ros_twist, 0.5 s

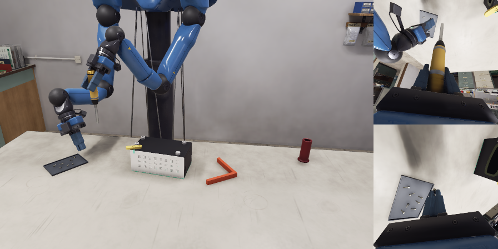R 547 -200 67, 24 42 -88, -3 90 43, 3. L 540 -138 327, 51 -35 -78, 57 82 0, 34. Base. Camera 1505 341 609, -91 -10 -39, -11 99 1

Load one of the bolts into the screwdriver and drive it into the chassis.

right_twist: {linear: {x: -0.024, y: 0.027, z: 0.030}, angular: {x: 0.96, y: 0.68, z: -1.19}}
right_gripper: {position: 0.006}
left_twist: {linear: {x: 0.001, y: -0.057, z: -0.066}, angular: {x: 0.00, y: 0.00, z: -0.01}}
left_gripper: {position: 0.024}
cmd_vel: {linear: {x: 0.000, y: 0.000}, angular: {z: 0.000}}
